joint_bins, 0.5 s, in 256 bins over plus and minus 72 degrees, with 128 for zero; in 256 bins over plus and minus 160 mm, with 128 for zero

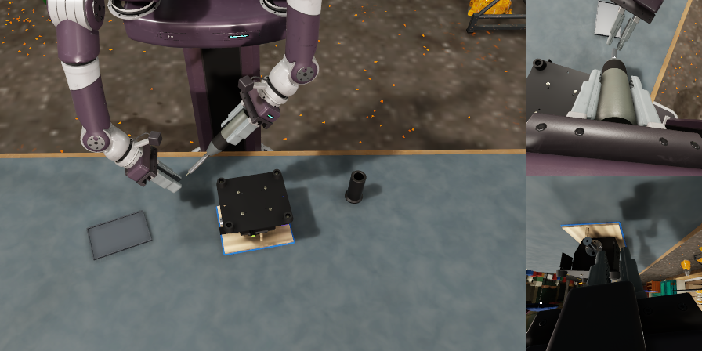R joints 8 43 52 70 72 43 4, 437 -94 117, 7 65 -76, -98 -11 -19, 18. L joints 4 27 31 117 98 45 9, 395 53 253, 21 -69 -70, -95 -30 1, 35. Torso joints 813. Base. Camera 1145 117 1101, -59 1 -81, 2 100 -1

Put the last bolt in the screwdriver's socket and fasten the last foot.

128 135 128 122 130 128 126 48 128 137 126 127 134 129 120 70 144 128 128 128
